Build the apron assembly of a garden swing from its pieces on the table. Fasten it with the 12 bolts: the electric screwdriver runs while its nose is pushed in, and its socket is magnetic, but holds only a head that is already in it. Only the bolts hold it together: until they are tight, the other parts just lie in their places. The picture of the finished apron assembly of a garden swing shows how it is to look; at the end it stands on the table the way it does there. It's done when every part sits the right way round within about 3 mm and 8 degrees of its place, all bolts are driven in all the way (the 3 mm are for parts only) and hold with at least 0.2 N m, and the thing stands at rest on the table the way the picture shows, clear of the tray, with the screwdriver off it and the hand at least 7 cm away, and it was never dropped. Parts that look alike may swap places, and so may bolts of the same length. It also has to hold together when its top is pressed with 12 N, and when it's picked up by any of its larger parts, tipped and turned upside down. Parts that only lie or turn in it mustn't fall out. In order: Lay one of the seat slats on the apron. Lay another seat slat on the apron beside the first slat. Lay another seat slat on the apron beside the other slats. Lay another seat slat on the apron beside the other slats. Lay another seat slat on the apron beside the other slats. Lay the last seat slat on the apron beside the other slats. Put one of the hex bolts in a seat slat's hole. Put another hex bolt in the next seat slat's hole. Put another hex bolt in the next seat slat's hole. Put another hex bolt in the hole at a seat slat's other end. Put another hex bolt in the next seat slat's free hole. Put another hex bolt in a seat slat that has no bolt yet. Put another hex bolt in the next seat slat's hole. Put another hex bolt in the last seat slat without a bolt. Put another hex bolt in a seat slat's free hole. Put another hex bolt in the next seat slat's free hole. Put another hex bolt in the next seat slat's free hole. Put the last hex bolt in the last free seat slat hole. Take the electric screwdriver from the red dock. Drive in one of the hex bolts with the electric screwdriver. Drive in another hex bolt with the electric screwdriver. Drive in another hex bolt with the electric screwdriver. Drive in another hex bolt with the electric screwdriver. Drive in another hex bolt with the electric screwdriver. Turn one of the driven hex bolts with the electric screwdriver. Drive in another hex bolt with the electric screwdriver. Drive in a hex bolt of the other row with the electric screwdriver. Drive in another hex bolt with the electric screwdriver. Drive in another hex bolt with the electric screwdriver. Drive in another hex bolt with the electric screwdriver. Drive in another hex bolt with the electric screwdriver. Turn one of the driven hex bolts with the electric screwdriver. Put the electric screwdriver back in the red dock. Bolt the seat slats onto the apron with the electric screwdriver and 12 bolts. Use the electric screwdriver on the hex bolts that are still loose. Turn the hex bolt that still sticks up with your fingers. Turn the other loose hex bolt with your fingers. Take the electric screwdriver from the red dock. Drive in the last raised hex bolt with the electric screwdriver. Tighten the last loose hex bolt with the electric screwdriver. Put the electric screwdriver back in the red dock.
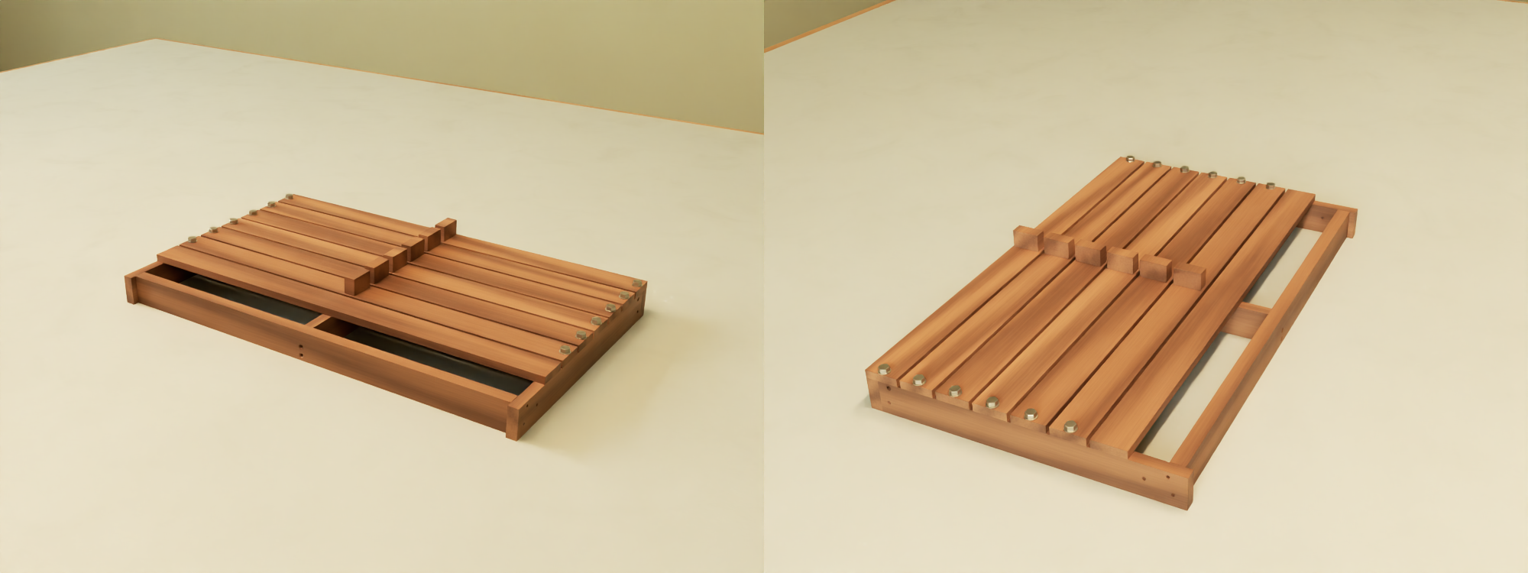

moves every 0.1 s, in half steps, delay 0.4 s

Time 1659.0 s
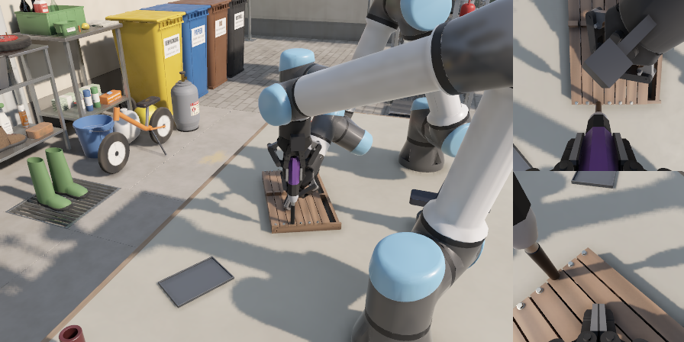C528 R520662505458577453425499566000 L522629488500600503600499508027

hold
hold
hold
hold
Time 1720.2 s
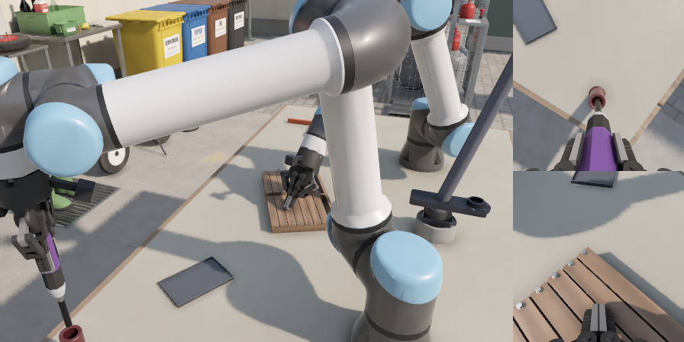C528 R520662506458578453425499566000 L418609383504600500521499402027

L500558500
L500556500
L500550500
L500544500
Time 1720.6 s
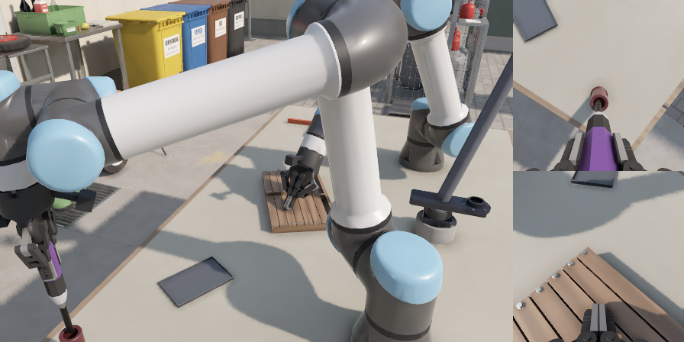C528 R520662506458578453425499566000 L417616384504600501521500402027

L501536502
L501526502
L500518500
L500512500
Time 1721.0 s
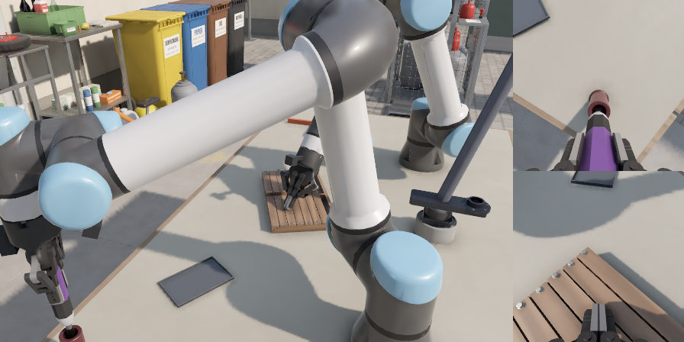C528 R520662506458578453425499566000 L417628384504600501521500402027

L500508500
hold
hold
L499502503
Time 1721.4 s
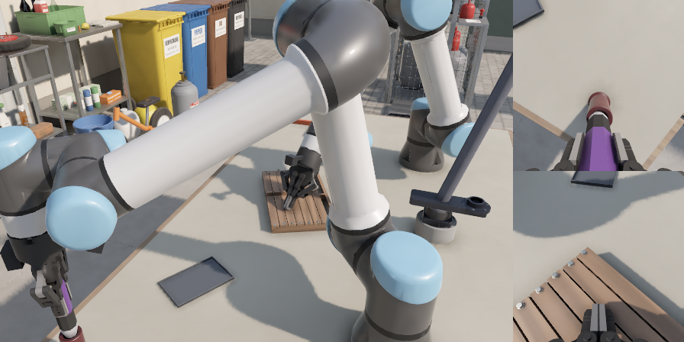C528 R520662506458578453425499566000 L417634384504600500521499402027

hold
hold
hold
hold
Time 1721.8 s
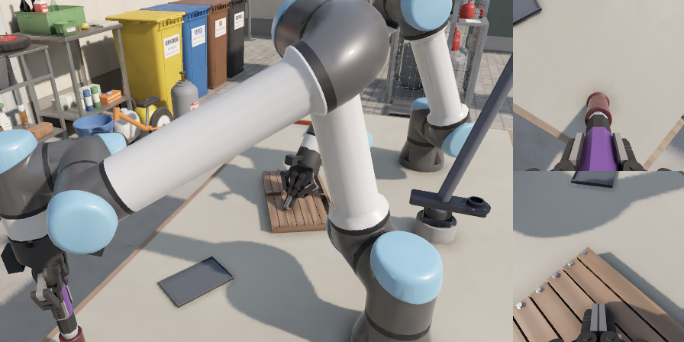C528 R520662506458578453425499566000 L417634384504600500521499402027

hold
hold
hold
hold
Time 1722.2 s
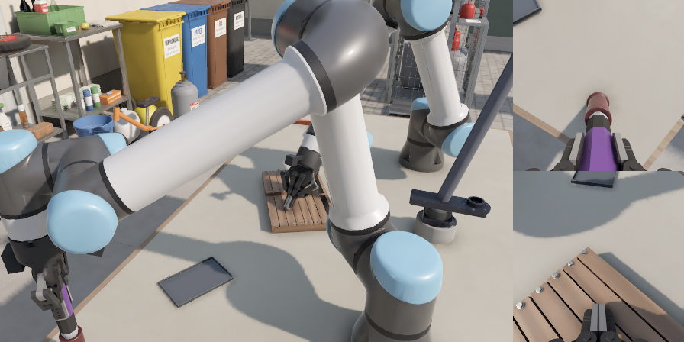C528 R520662506458578453425499566000 L417634384504600500521499402027

hold
hold
hold
hold
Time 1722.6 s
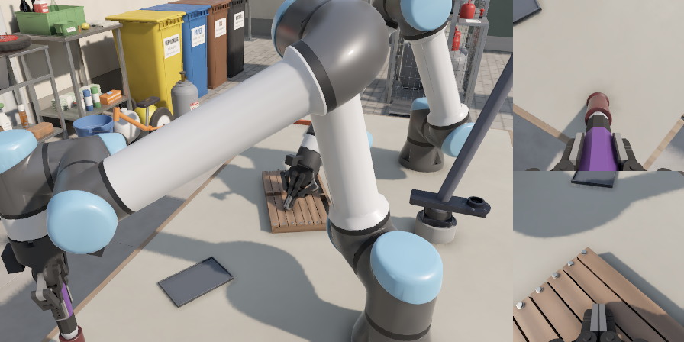C528 R520662506458578453425499566000 L417634384504600500521499402027

hold
hold
hold
hold
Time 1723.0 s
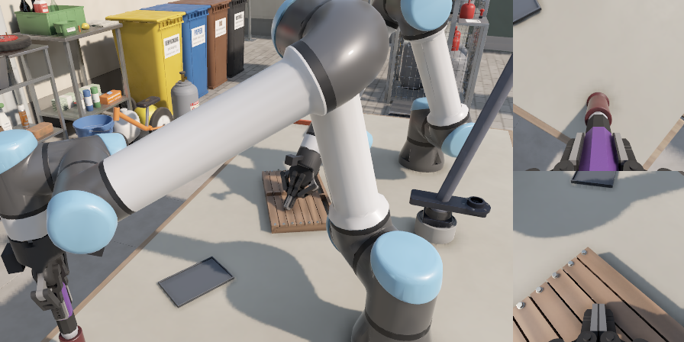C528 R520662506458578453425499566000 L417634384504600500521499402027

hold
hold
hold
hold
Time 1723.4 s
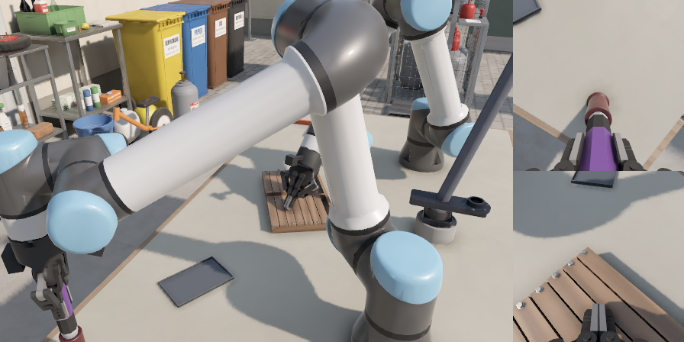C528 R520662506458578453425499566000 L417634384504600500521499402027

hold
hold
hold
hold
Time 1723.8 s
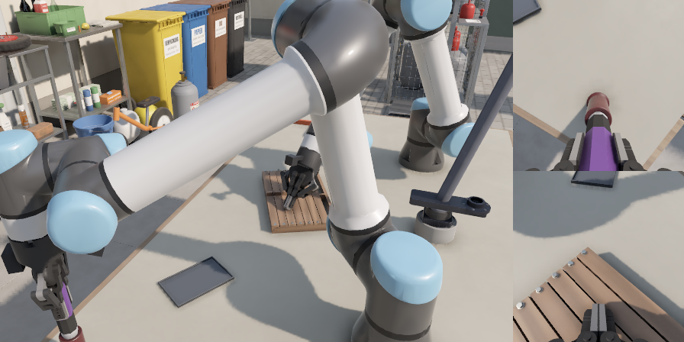C528 R520662506458578453425499566000 L417634384504600500521499402027

hold
hold
hold
hold
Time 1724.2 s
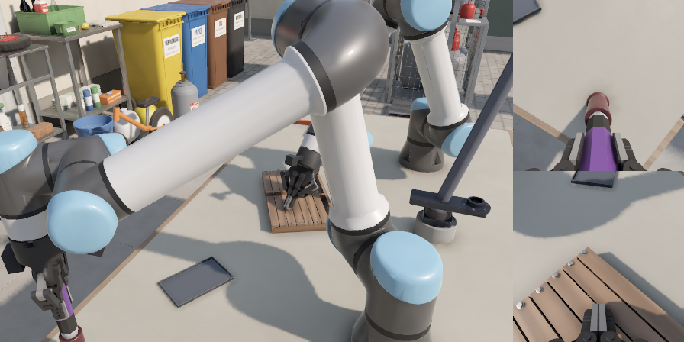C528 R520662506458578453425499566000 L417635384504600500521499402027

hold
hold
hold
hold
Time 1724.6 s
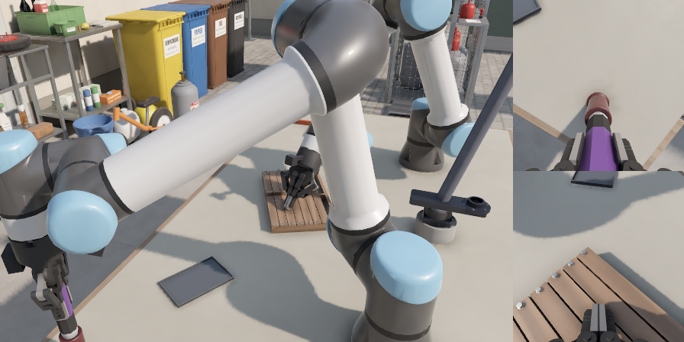C528 R520662506458578453425499566000 L417635384504600500521499402027

hold
hold
hold
hold
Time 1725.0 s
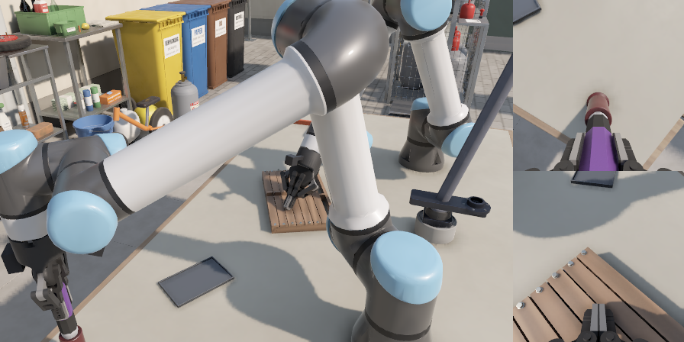C528 R520662506458578453425499566000 L417635384504600500521499402027

hold
hold
hold
hold
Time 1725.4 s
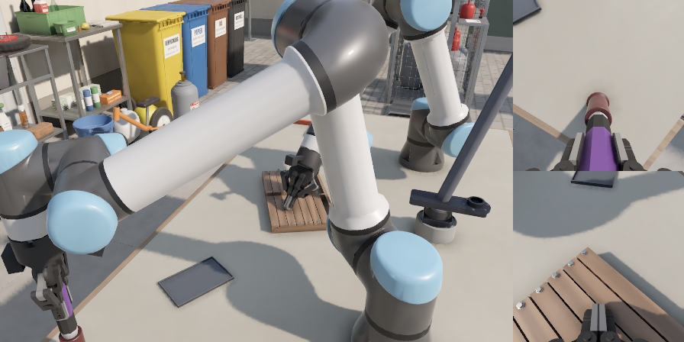C528 R520662506458578453425499566000 L417635384504600500521499402027

hold
hold
hold
hold
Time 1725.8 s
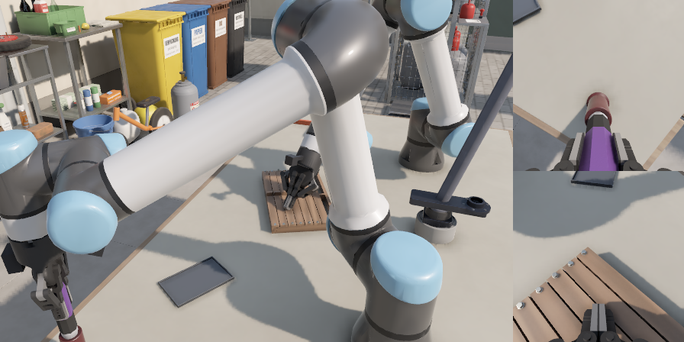C528 R520662506458578453425499566000 L417635384504600500521499402027

hold
hold
hold
hold
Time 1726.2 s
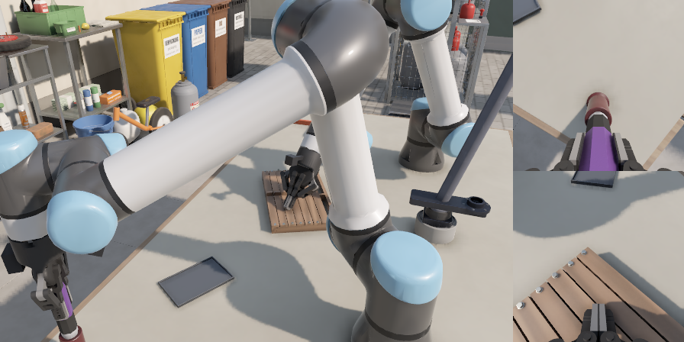C528 R520662506458578453425499566000 L417635384504600500521499402027

hold
hold
hold
hold
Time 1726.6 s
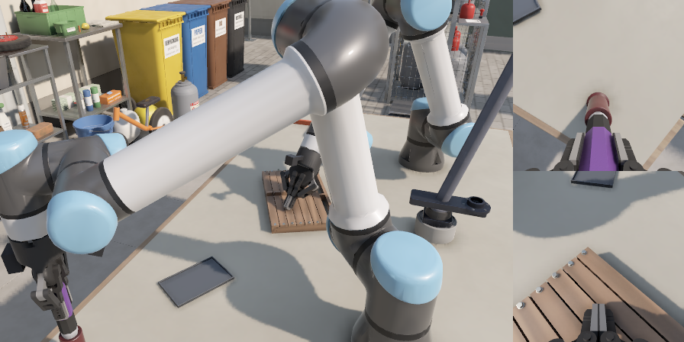C528 R520662506458578453425499566000 L417635384504600500521499402027

hold
hold
hold
hold
